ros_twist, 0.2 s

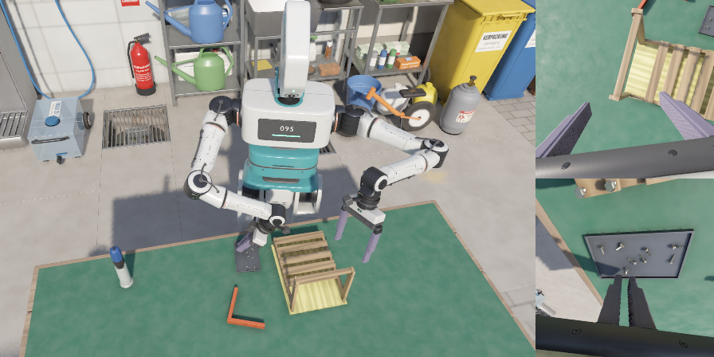R 344 -147 38, -4 -52 -86, 100 -6 -1, 11. L 489 234 280, 29 -12 -95, -77 -62 -16, 116. Base. Camera 1306 -53 1395, -71 0 -71, -5 100 4

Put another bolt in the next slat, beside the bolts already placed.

right_twist: {linear: {x: -0.002, y: 0.006, z: -0.029}, angular: {x: -0.72, y: 0.05, z: 0.04}}
right_gripper: {position: 0.011}
left_twist: {linear: {x: 0.000, y: 0.000, z: 0.000}, angular: {x: 0.00, y: 0.00, z: 0.00}}
left_gripper: {position: 0.116}
cmd_vel: {linear: {x: 0.000, y: 0.000}, angular: {z: 0.00}}
